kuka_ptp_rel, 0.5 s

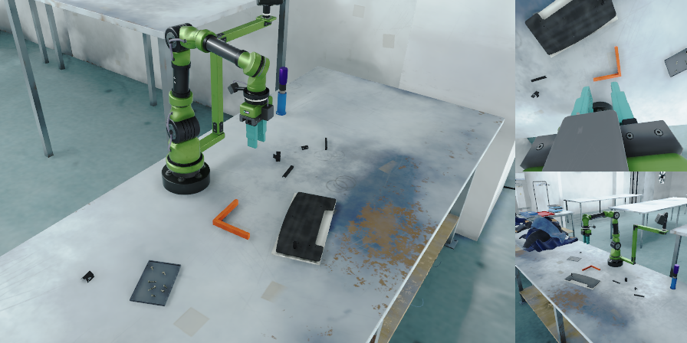R joints 16 -1 6 95 -31 102 -44, 333 -50 315, 3 1 -100, 5 -100 -1, 32. Camera 996 -1009 1005, -47 68 -56, 81 58 3

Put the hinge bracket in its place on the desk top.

PTP_REL {A1 -8.04, A2 -2.35, A3 7.94, A4 10.71, A5 10.23, A6 -17.21, A7 13.58}
GRIP(32.7)
